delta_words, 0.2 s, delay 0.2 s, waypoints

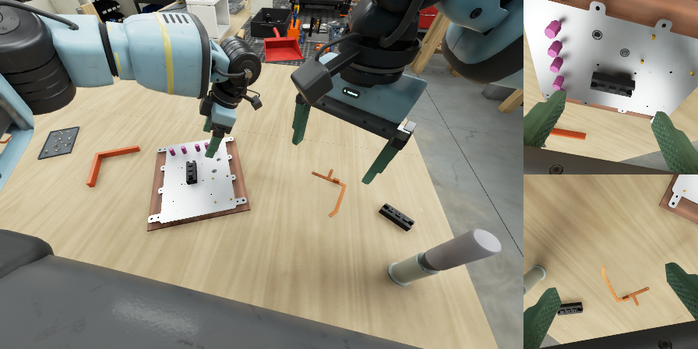R 106 215 207, -2 100 -2, -76 0 65, 110. L -140 352 391, -46 88 -10, 22 1 -97, 90. Base. Head 12 52. Camera 489, 0 79 61, 100 0 0

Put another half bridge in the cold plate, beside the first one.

R right 71 down 10 away 64 tipnear 3 cw 35 tipleft 1 L left 26 up 46 near 51 tipaway 4 tipright 22 B500499500 E500500
